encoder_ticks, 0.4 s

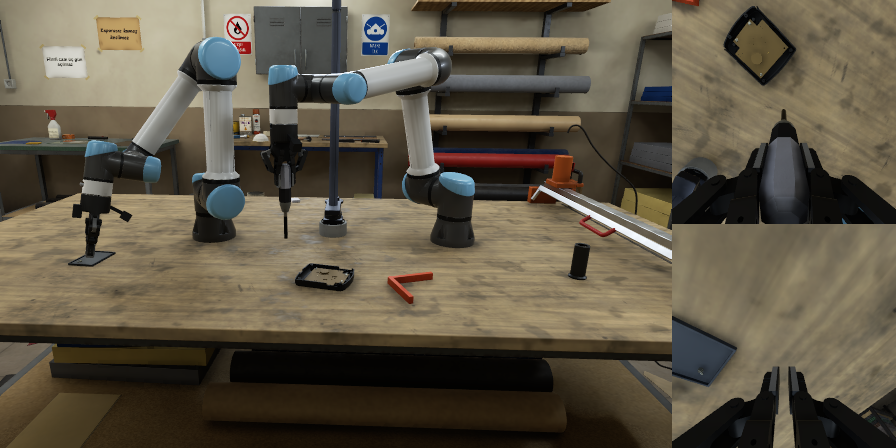R joints -58 -1 143 155 82 0, 413 -661 833, 25 -11 -96, 82 55 15, 9. L joints 50 15 85 100 90 80, 341 -121 1026, 1 0 -100, 50 -86 0, 31. Camera 1589 67 1260, -96 -3 -28, -4 100 1
1386,2038,3669,3813,2979,2052,9,2618,2214,3020,3191,3077,2960,31

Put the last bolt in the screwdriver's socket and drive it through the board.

1308,2081,3675,3951,3053,2051,10,2618,2214,3018,3189,3077,2961,22
